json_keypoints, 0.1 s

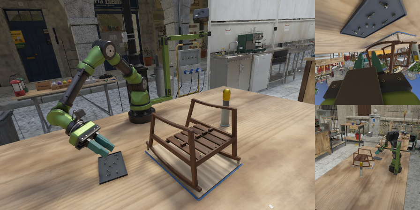R 359 -275 91, 60 57 -56, -69 72 0, 25. Camera 871 -317 416, -84 41 -35, 47 88 -9
{"arm": {"points": [287.1, -343.5, 157.8, 374.7, -291.3, 90.6, 343.6, -258.6, 90.6]}}

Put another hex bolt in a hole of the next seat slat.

{"arm": {"points": [261.7, -352.7, 121.9, 354.4, -301.7, 60.9, 324.7, -267.7, 61.0]}}
